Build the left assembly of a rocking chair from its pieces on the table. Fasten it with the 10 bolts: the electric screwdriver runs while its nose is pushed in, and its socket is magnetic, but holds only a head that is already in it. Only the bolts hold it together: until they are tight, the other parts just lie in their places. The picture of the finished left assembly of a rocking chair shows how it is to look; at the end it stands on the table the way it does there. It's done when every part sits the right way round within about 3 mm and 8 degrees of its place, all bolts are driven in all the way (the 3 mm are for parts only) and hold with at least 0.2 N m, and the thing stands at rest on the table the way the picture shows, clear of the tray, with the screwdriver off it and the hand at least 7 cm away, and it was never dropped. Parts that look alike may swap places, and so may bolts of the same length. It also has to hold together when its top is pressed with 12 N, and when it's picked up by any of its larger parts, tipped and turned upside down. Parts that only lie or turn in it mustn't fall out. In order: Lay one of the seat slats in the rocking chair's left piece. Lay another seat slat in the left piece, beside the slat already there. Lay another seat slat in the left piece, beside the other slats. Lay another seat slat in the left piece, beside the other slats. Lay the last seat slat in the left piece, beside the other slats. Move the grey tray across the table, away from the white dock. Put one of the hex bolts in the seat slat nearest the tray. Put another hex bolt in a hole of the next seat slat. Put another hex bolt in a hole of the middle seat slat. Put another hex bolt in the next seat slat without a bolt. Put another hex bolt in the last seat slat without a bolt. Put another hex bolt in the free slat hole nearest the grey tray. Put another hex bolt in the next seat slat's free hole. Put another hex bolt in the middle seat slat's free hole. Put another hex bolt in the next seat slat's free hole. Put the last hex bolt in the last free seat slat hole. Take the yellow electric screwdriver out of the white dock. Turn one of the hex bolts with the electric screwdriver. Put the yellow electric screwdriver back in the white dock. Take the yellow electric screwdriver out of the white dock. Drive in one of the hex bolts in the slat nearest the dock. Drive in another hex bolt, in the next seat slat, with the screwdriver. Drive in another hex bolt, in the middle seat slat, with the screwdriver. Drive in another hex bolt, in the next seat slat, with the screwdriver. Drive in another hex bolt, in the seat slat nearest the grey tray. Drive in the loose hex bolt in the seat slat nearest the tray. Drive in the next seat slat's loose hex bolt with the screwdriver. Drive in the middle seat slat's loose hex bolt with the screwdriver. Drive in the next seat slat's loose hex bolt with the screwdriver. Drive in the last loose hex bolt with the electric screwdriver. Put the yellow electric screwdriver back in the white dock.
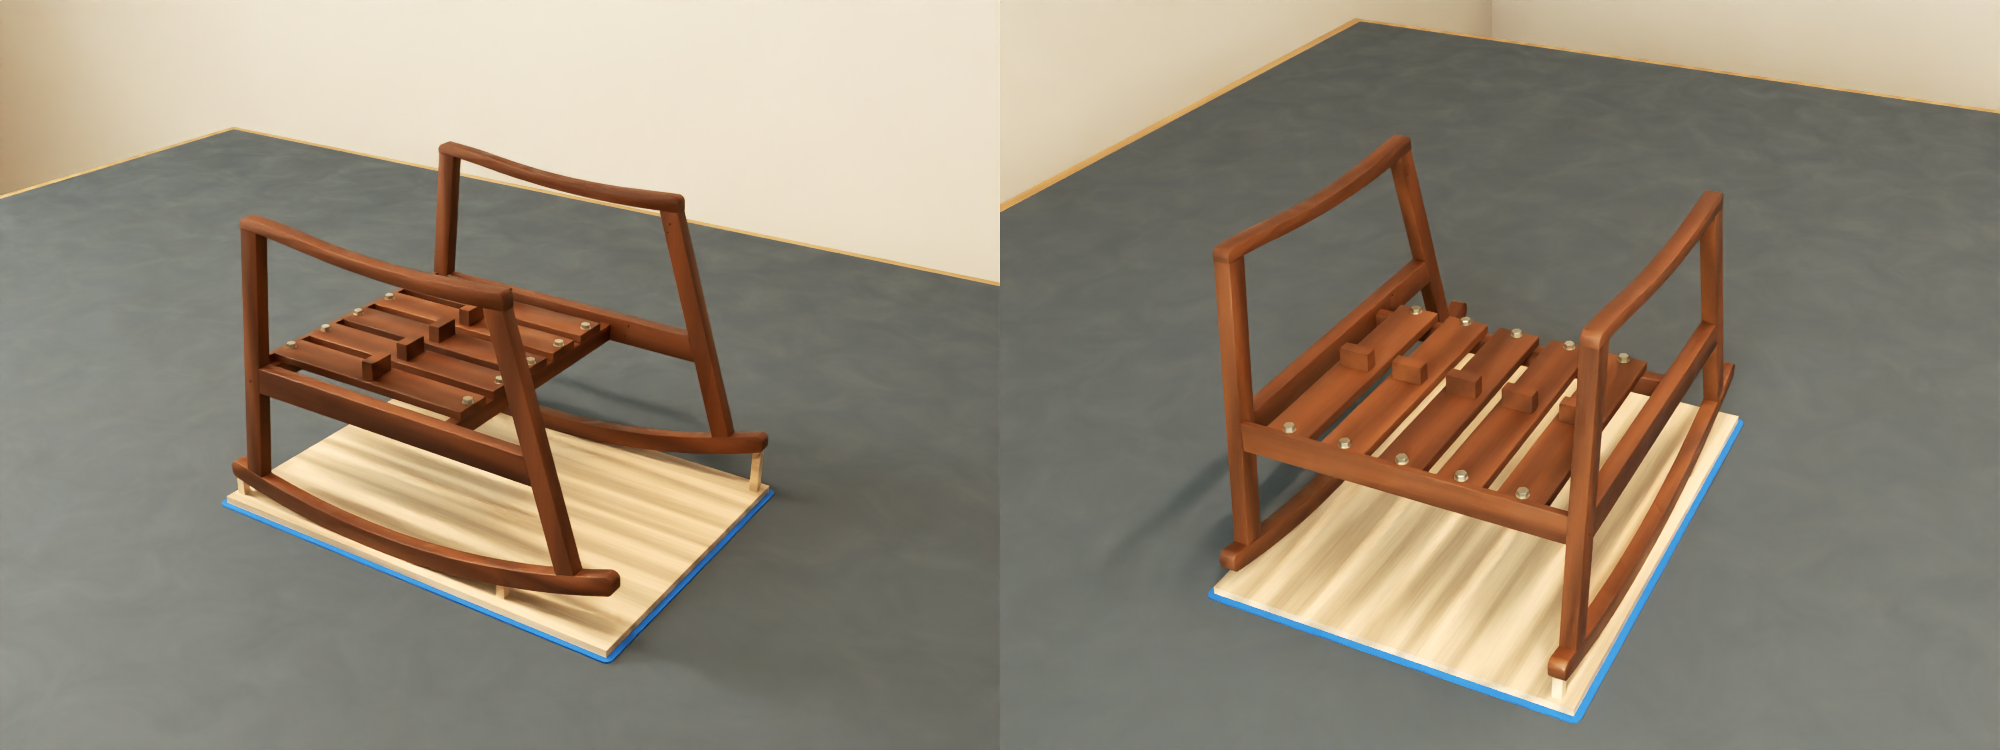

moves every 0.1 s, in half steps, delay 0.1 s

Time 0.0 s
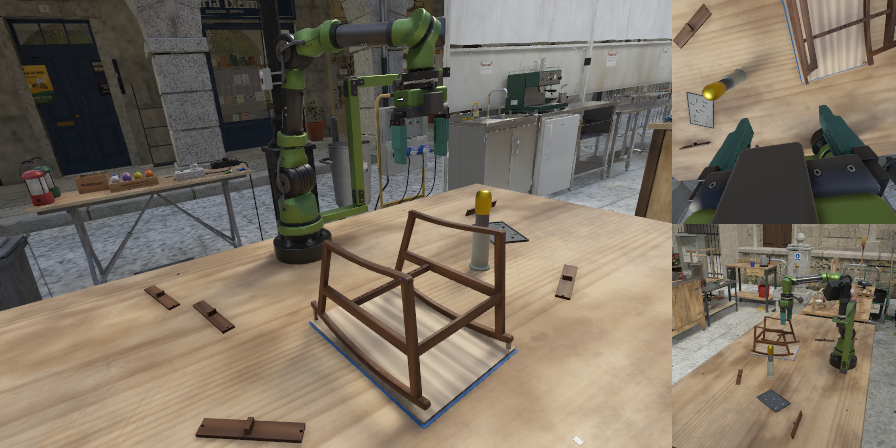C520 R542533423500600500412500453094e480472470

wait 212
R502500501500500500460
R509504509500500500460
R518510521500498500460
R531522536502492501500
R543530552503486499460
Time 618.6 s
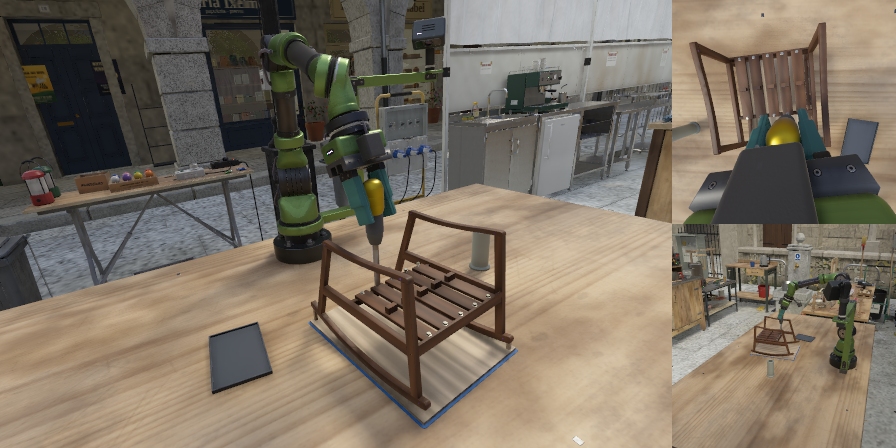C520 R514546375523593471422500437038e473473461

R500510500
hold
hold
R500510500
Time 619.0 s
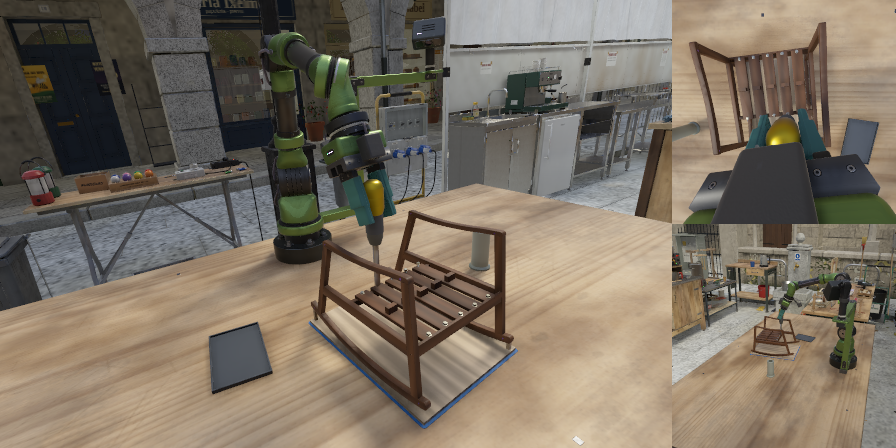C520 R514546375523593471422500437038e473473461

hold
hold
hold
R500510500
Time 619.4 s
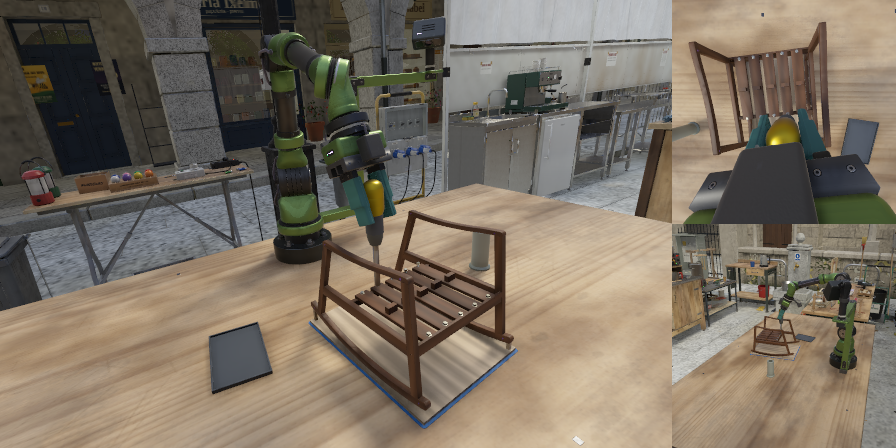C520 R514546375523593471422500437038e473473461

hold
R500510500
hold
R500510500
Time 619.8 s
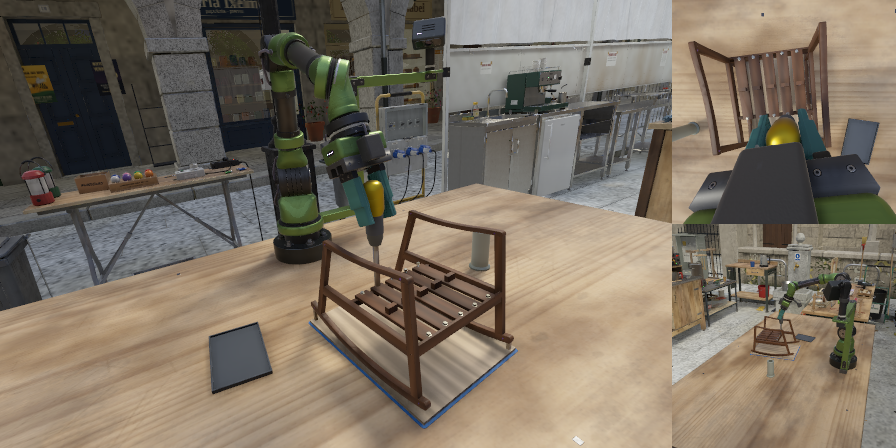C520 R514546375523593471422500437038e473473461

hold
hold
R500510500
hold
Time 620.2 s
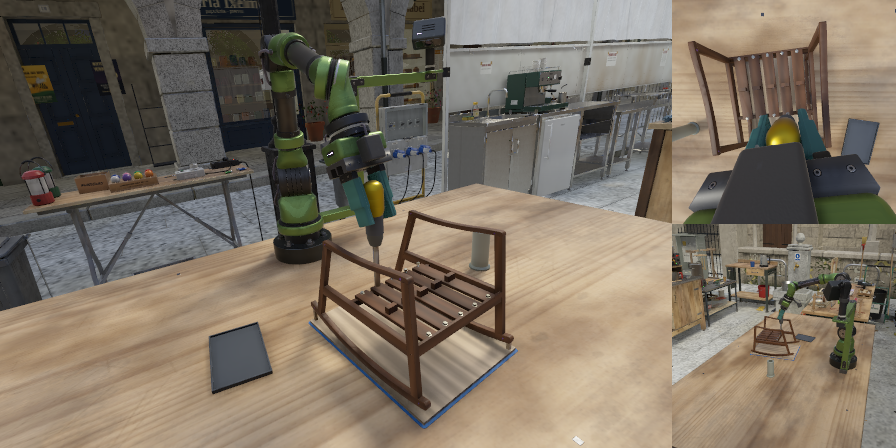C520 R514546375523593471422500438038e473473461

hold
R500510500
hold
R500512500
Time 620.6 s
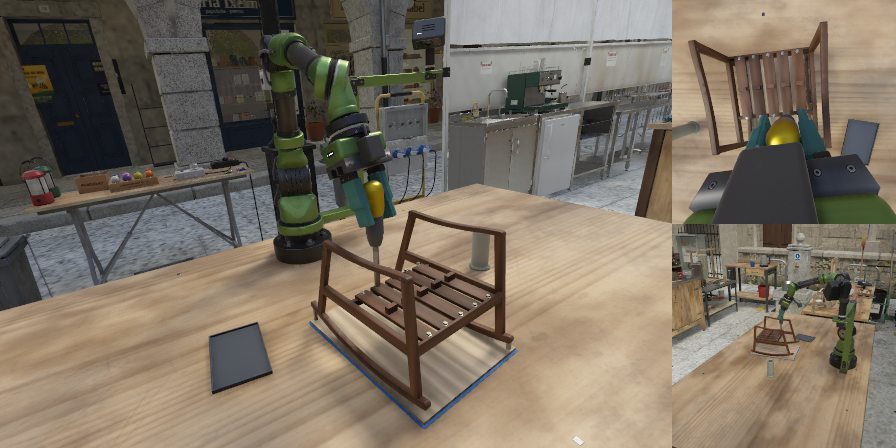C520 R514546375523593471422500437038e473473461

R500508500
R500502500
R500500500
R500500500
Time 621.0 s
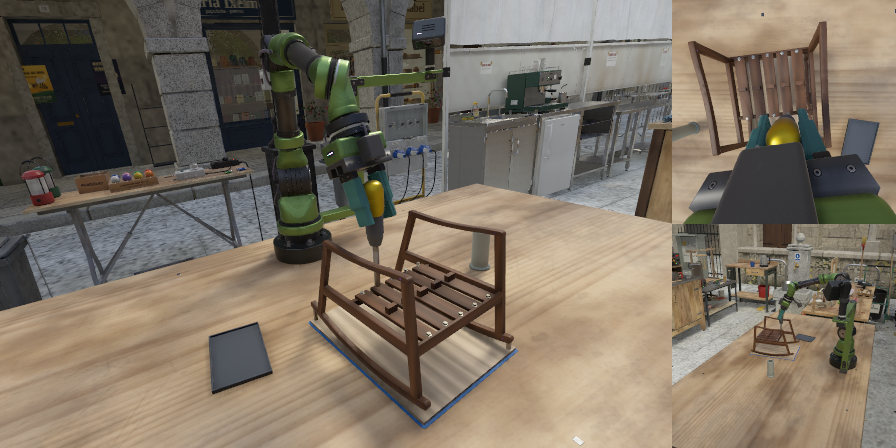C520 R514546375523593471422500437038e473473461

R500504500
R500510500
R500514500
R500516500
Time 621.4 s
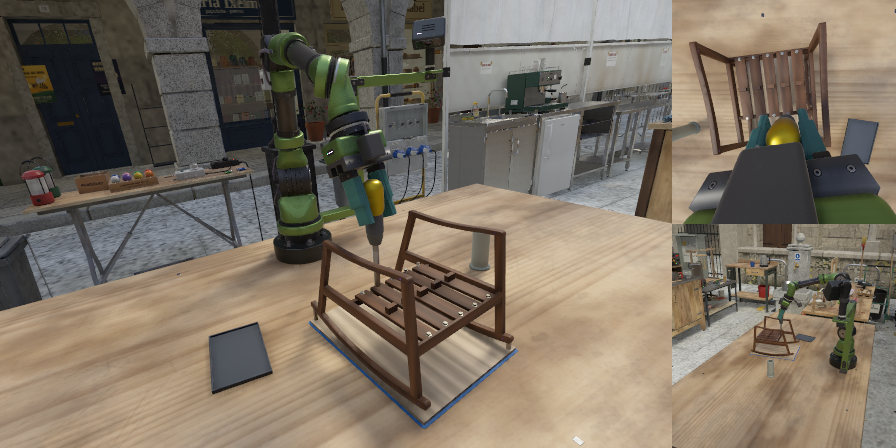C520 R514546375523593471422500437038e473473461

hold
hold
hold
hold
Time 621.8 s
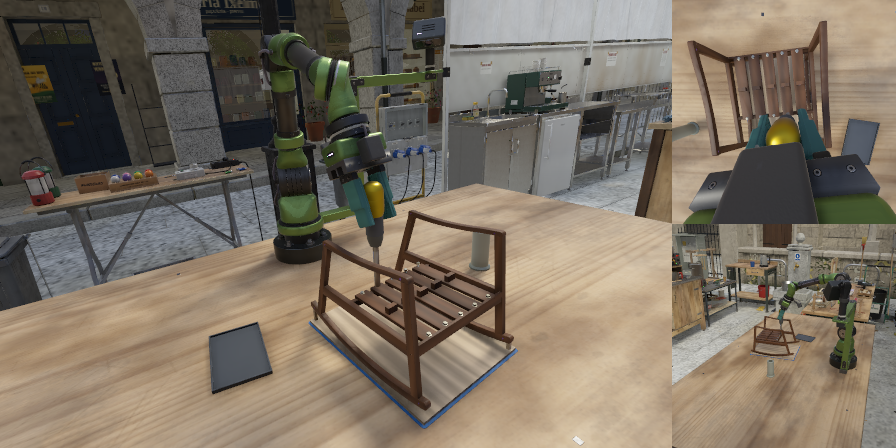C520 R514547375523593471422500437038e473473461

hold
hold
hold
hold
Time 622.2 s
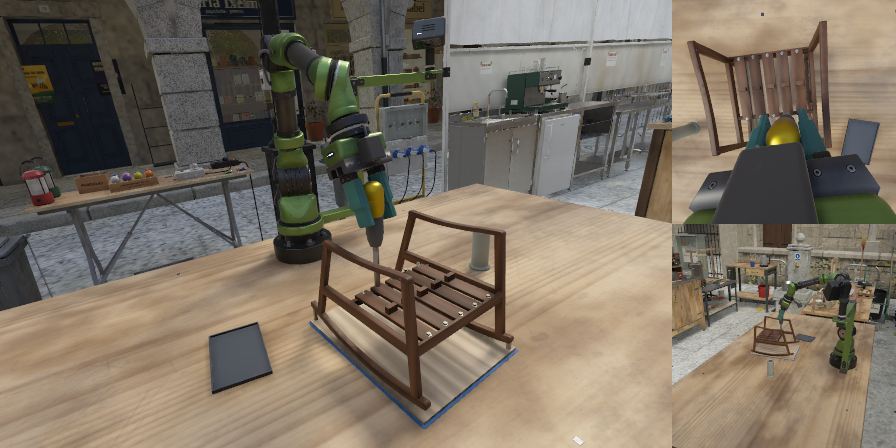C520 R514547375523593471422500437038e473473461

hold
hold
hold
hold
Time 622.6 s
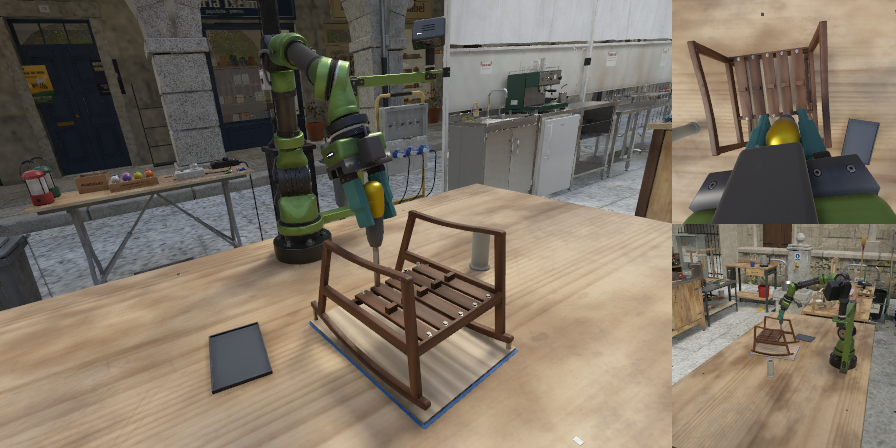C520 R514547375523593471422500437038e473473461

hold
hold
hold
hold
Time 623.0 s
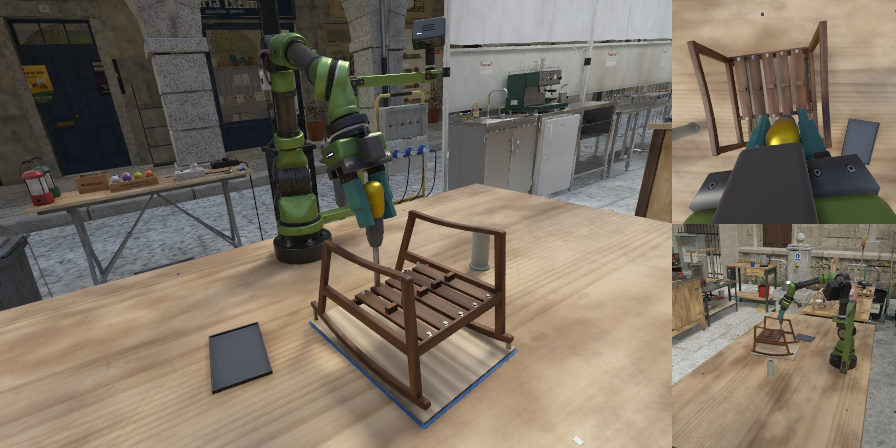C520 R514547375523593471422500437038e473473461

hold
hold
hold
hold
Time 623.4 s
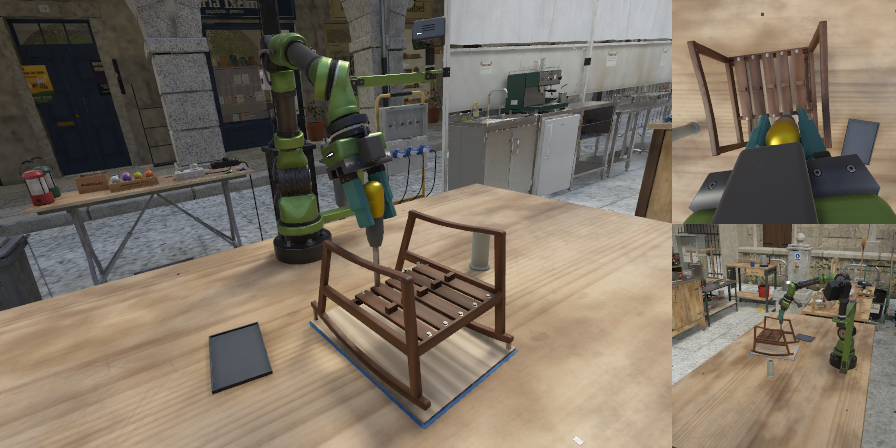C520 R514547375523593471422500437038e473473461

hold
hold
hold
hold
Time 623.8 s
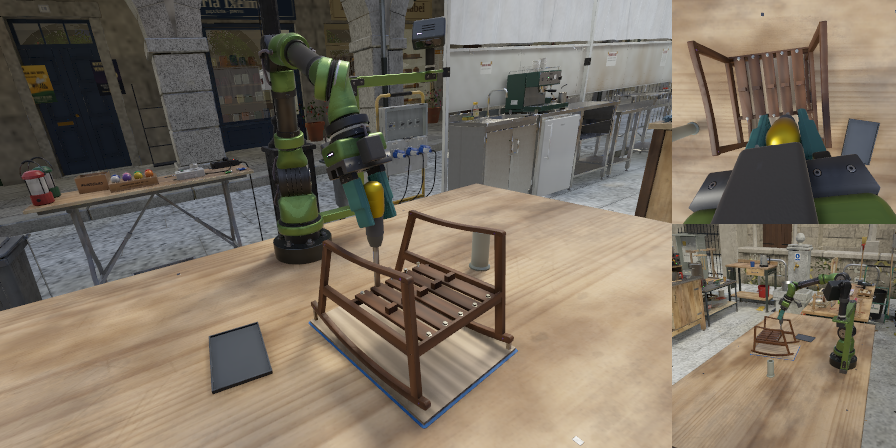C520 R514547375523593471422500437038e473473461

hold
hold
hold
hold
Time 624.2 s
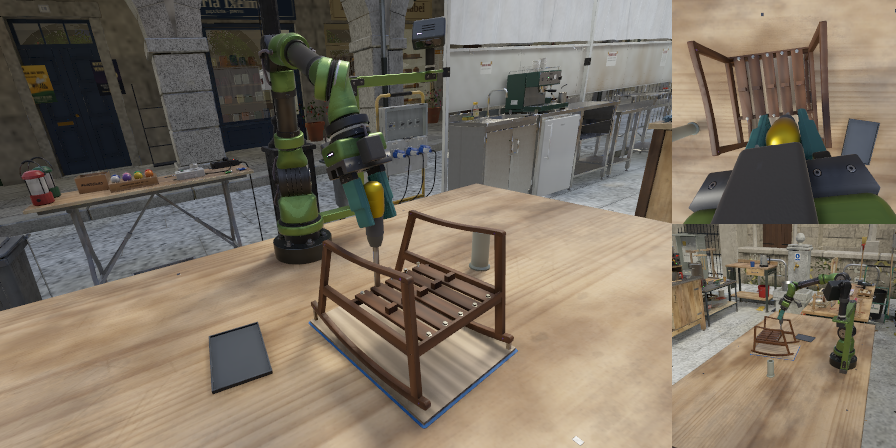C520 R514547375523593471422500437038e473473461

hold
hold
hold
hold
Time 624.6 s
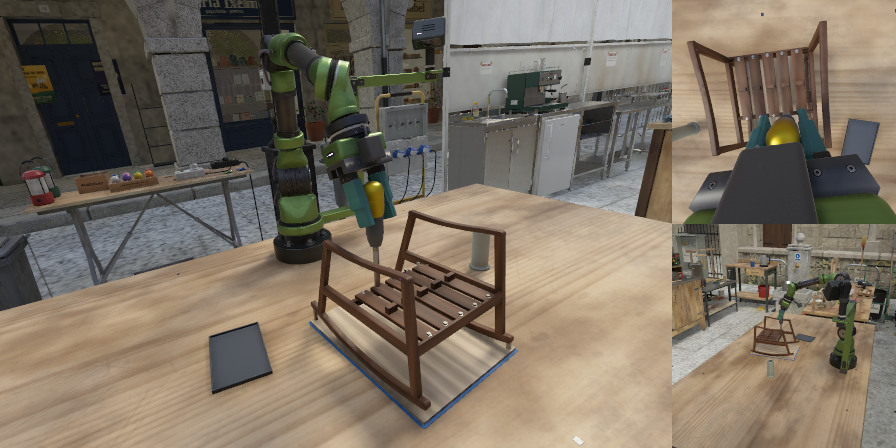C520 R514547375523593471422500438038e473473461

hold
hold
hold
hold
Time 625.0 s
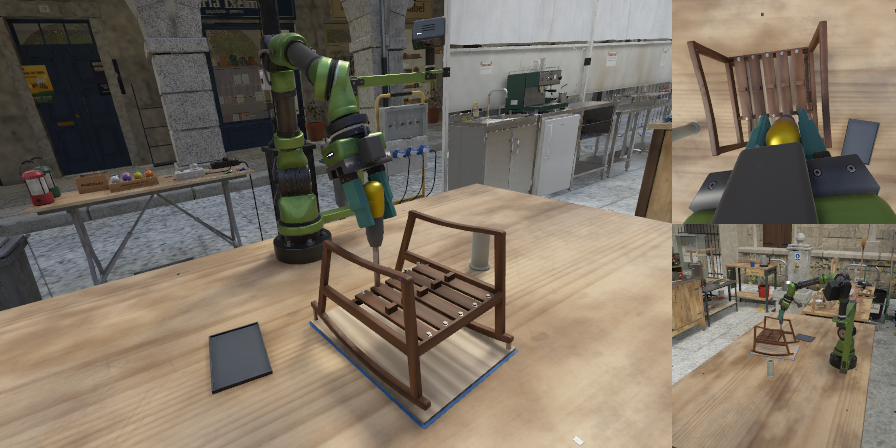C520 R514547375523593471422500438038e473473461

hold
hold
hold
R500504500
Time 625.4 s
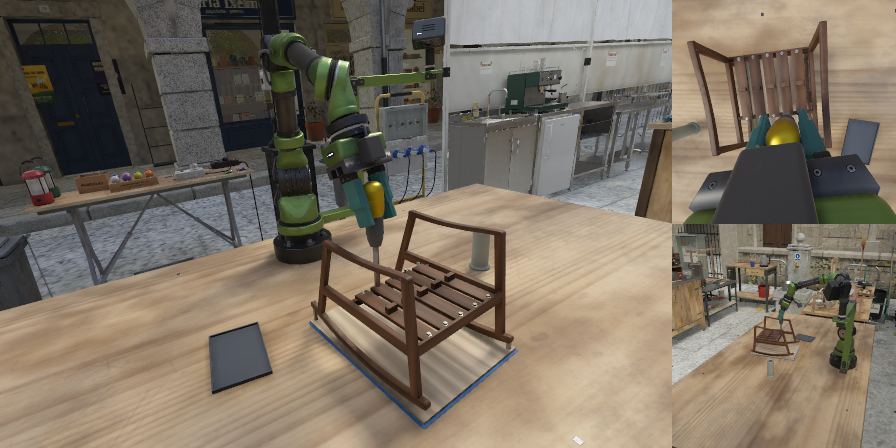C520 R514547375523593471422500438038e473473461

R500486500
R507468504
R518452509
R525450513
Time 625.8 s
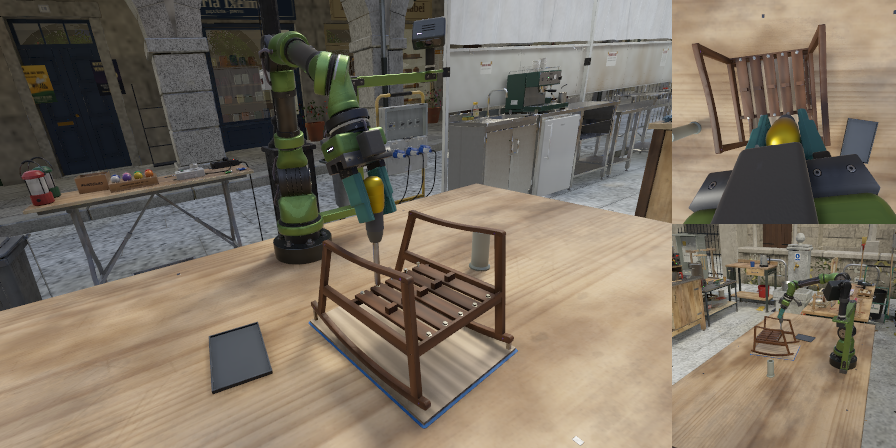C520 R515542376523593471422500438038e473473463

R524466515
R520484513
R515496510
R512500508
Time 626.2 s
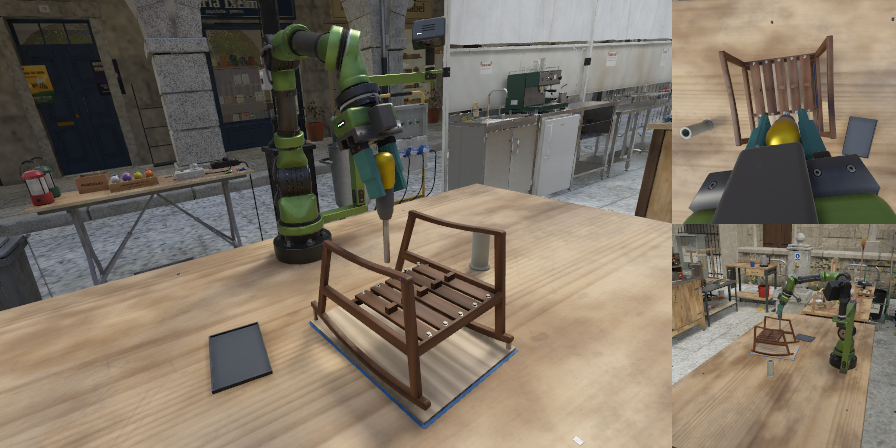C520 R520536378523593471422500438038e473473464

R506504505
R504504502
hold
hold
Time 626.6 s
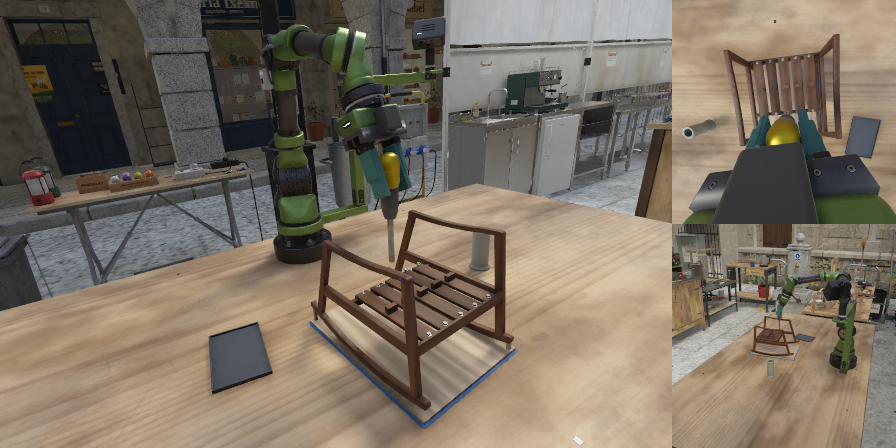C520 R521537379523593471422500438038e473473464

hold
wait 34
R500504500
R500512500
R500520500
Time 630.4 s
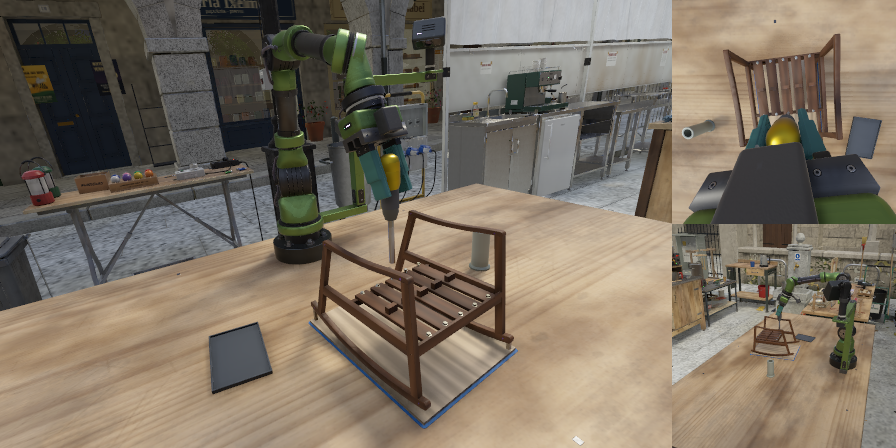C520 R521538379523593471422500437038e473473464

R500522500
R497520501
R497514501
R500508500
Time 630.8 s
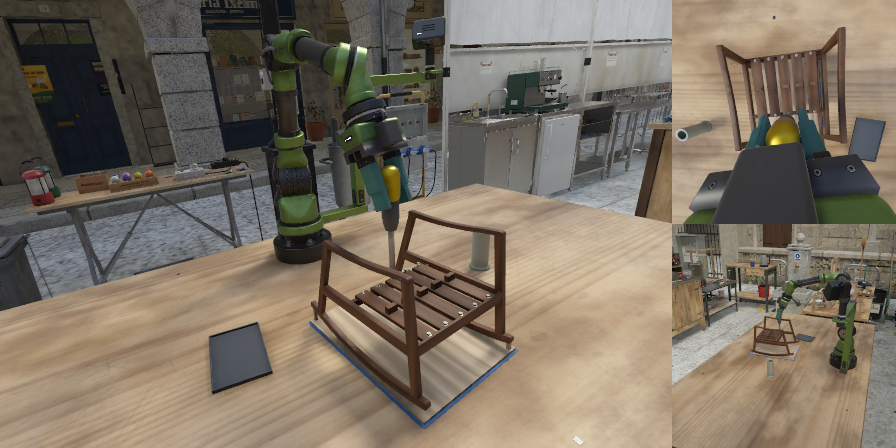C520 R521543379523593471422500437038e474473464

R500506500
R499506502
R499504502
hold
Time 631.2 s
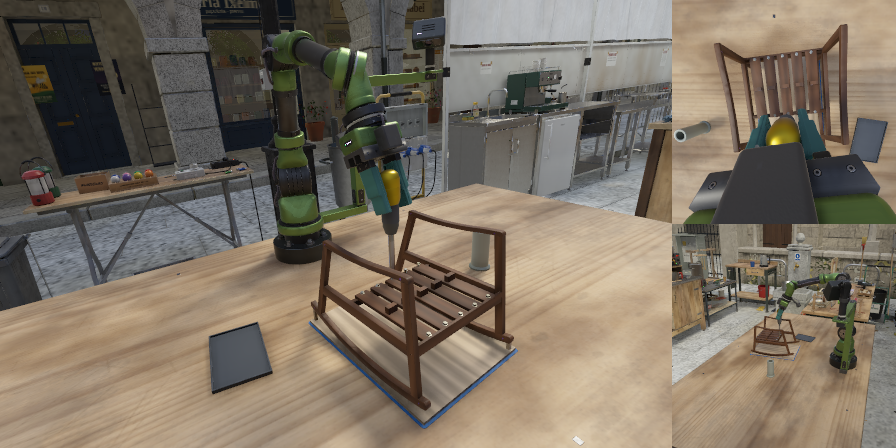C520 R521544379524593471422500437038e474473464

R499504502
hold
R498504504
hold
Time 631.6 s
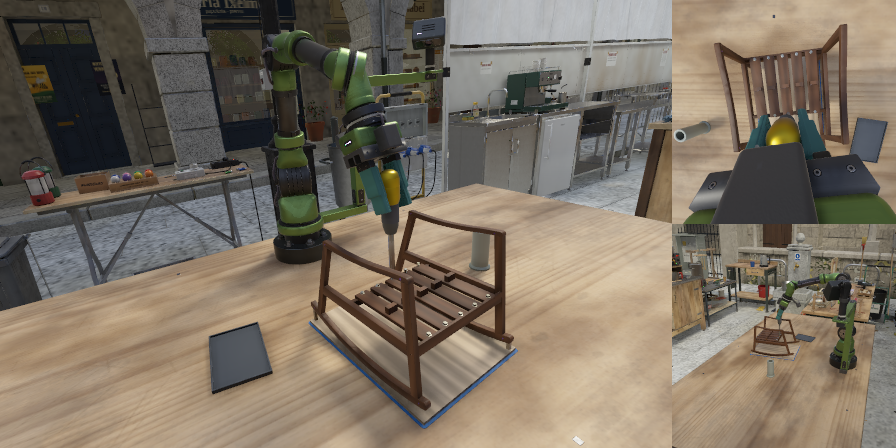C520 R521544380524593471422500437038e474473464

hold
hold
hold
hold
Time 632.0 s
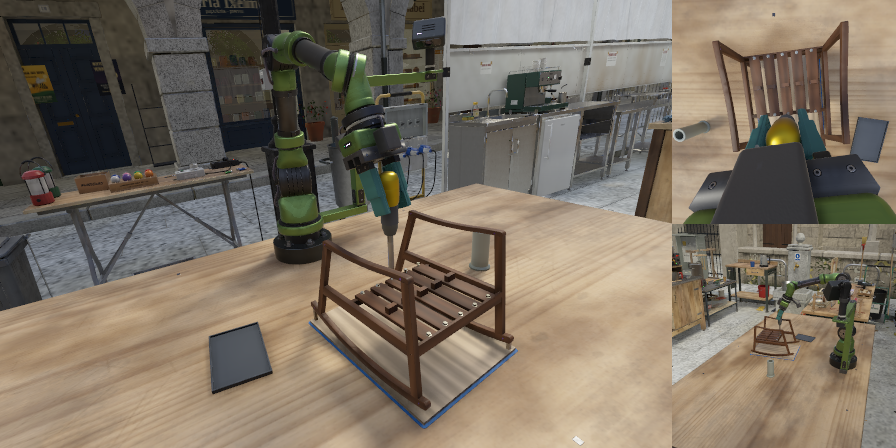C520 R521544380523593471422500438038e474473464

hold
hold
hold
R500500500
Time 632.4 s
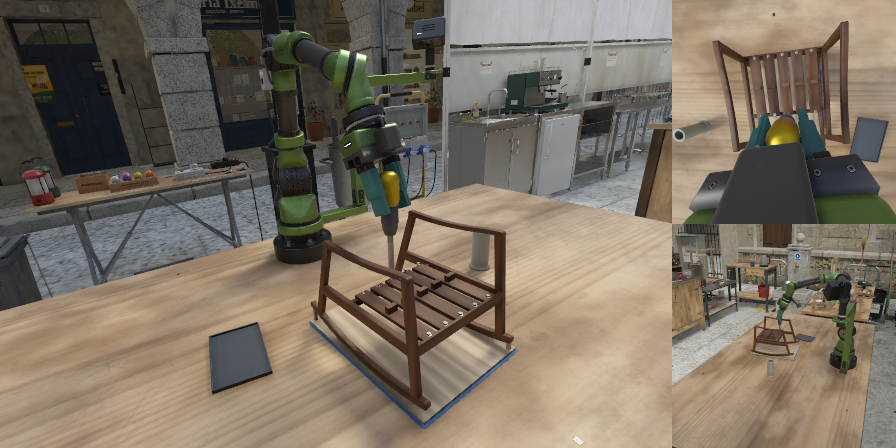C520 R521544380523593471422500437038e474473464

R500504500
R500508500
R499512502
R499512502
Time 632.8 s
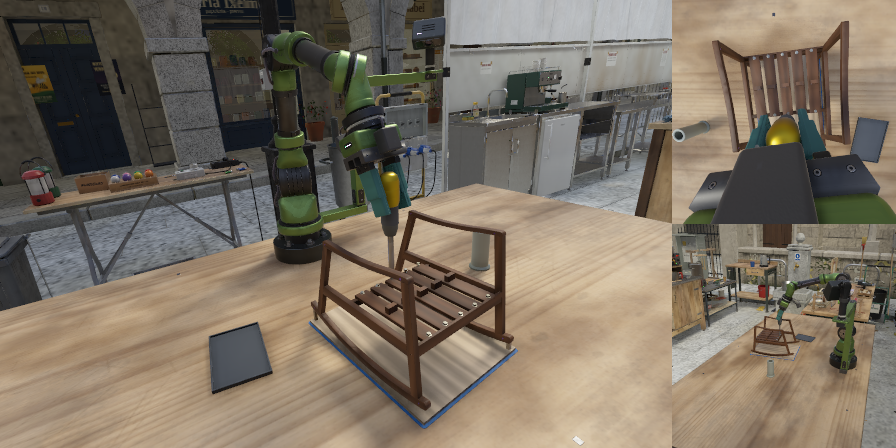C520 R521545380523593471422500437038e474473464

R499512502
hold
R500510500
hold
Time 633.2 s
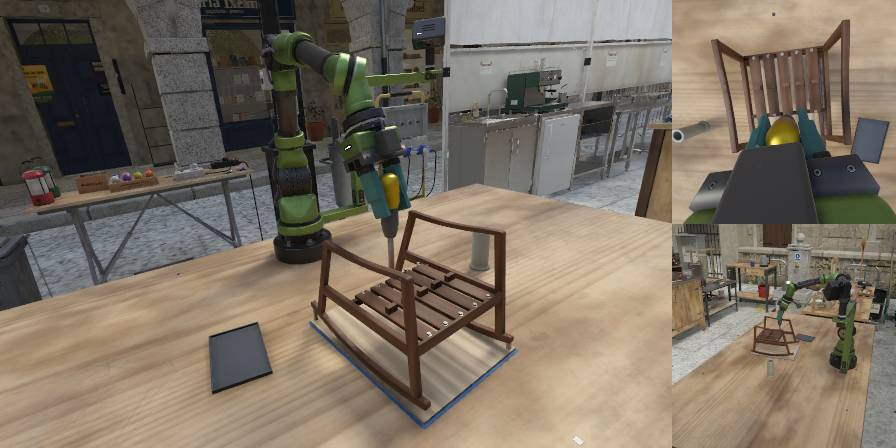C520 R521545380524593471422500437038e474473464

hold
R500510500
hold
hold
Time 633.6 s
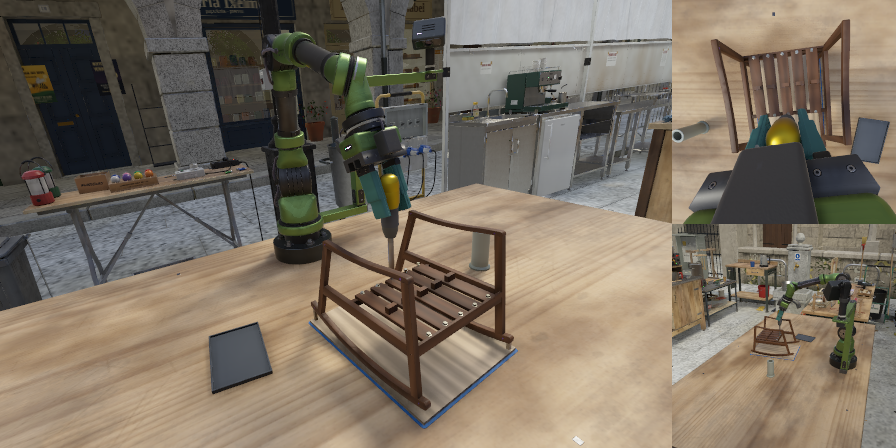C520 R521545380523593471422500437038e474473464

hold
R500510500
hold
hold
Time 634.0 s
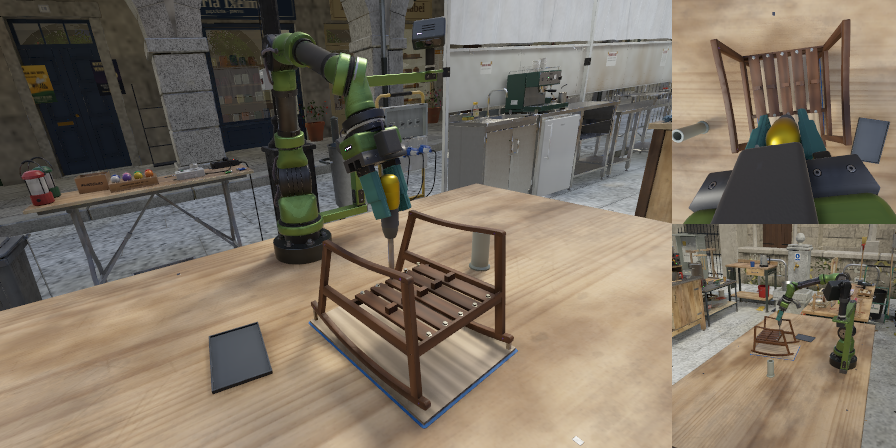C520 R521546380523593471422500437038e474473464

R500510500
hold
R500510500
hold
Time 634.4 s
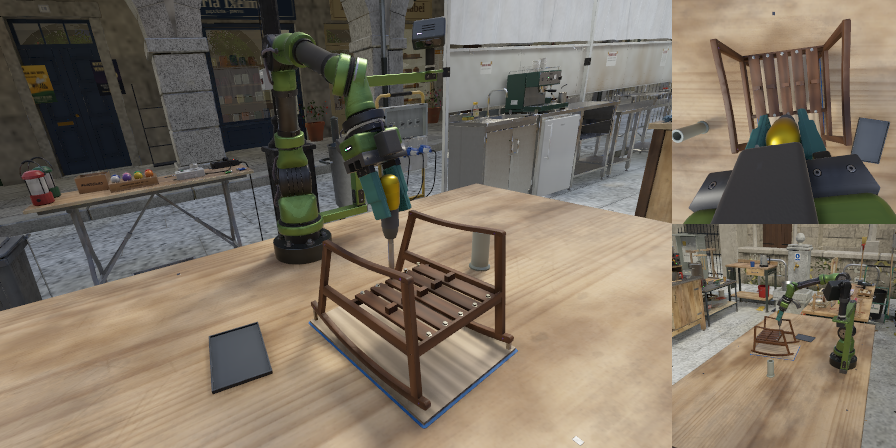C520 R521546380523593471422500437038e474473463

R500510500
hold
R500510500
hold
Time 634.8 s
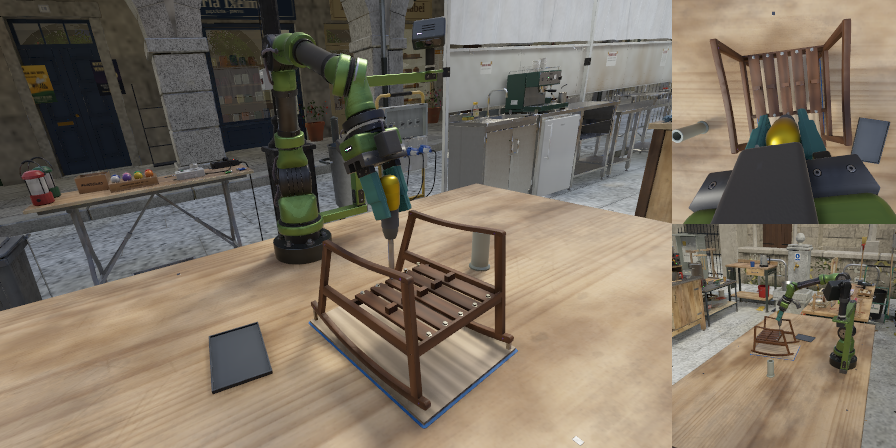C520 R521546380523593471422500437038e474473463

hold
hold
hold
hold
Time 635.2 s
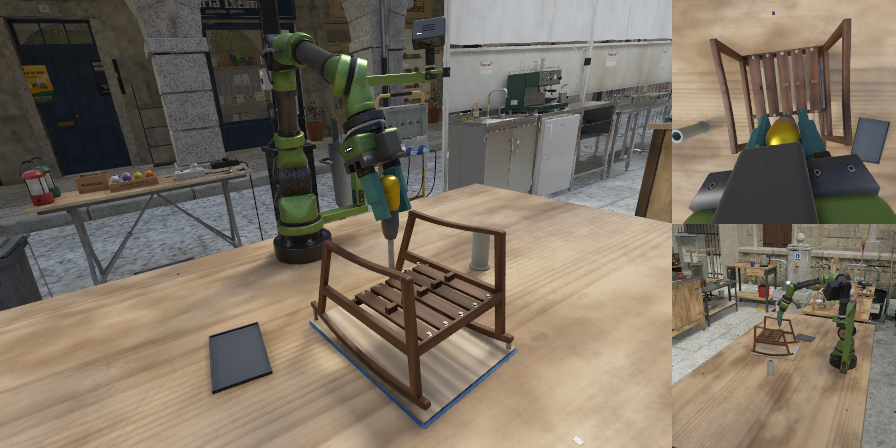C520 R521546380523593471422500437038e474473463

R498510499
hold
hold
hold
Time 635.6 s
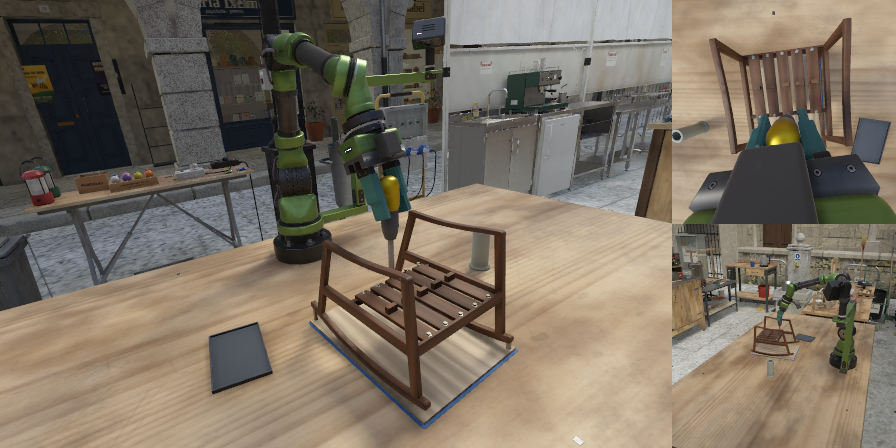C520 R521546380524593471422501437038e474473463

R500510500
hold
hold
hold
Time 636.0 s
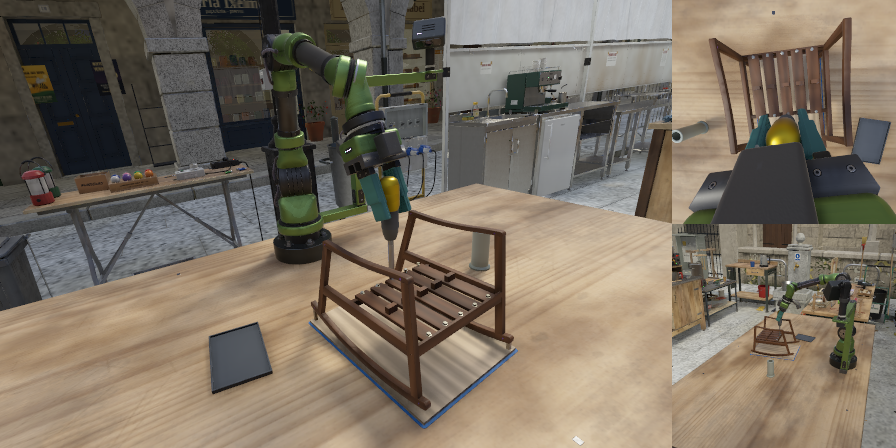C520 R521546380523593471422500437038e474473463

R500510500
hold
R500510500
hold
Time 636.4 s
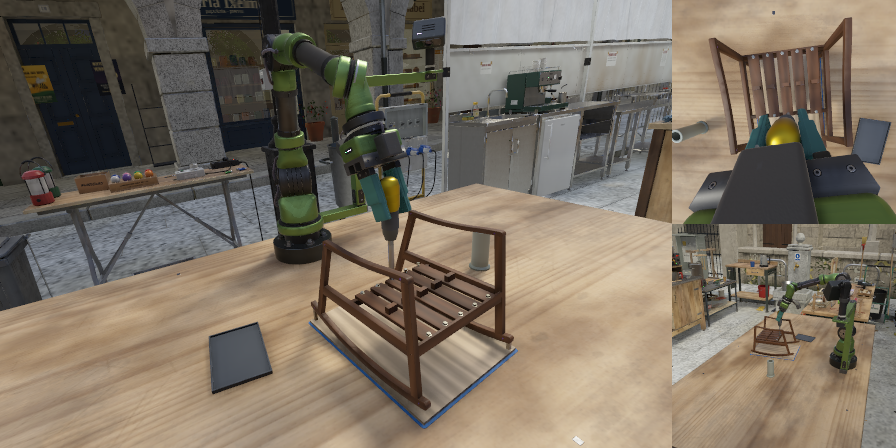C520 R521546380524593471423500437038e474473463

hold
R499506502
R500502500
R500500500
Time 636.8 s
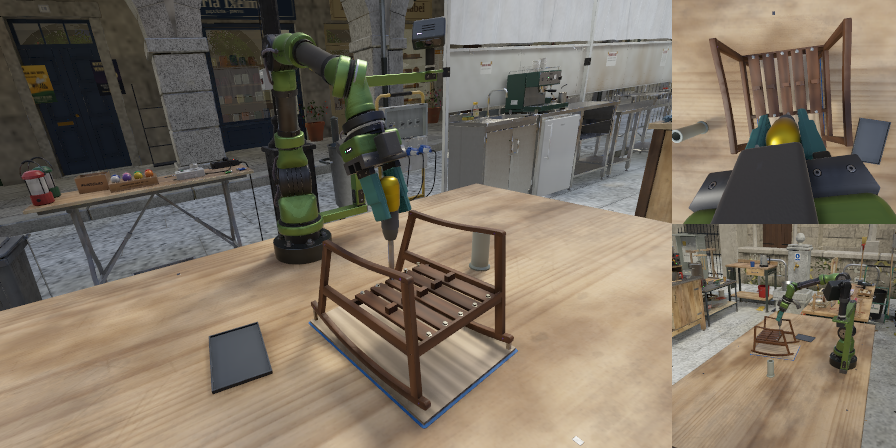C520 R521546380524593471422500437038e474473463

R500500500
R500504500
R500510500
R500514500
